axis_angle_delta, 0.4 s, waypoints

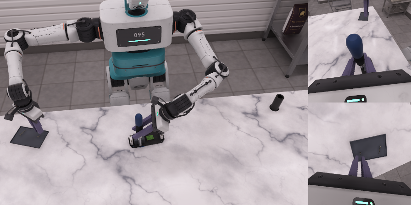R 373 -511 801, 0 0 -100, -66 -75 0, 11. L 511 -69 876, -8 -71 -70, -100 8 3, 30. Base. Camera 1164 -101 1821, -65 11 -76, 16 99 0

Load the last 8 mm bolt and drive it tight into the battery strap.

right position: 0.3 -0.2 -2.7; rotation: 0.02 0.01 -1.00 1.7
left position: 0.0 0.0 0.0; rotation: -0.84 -0.54 0.06 0.2; gripper: 0.0
base: 0.0 0.0 0.0
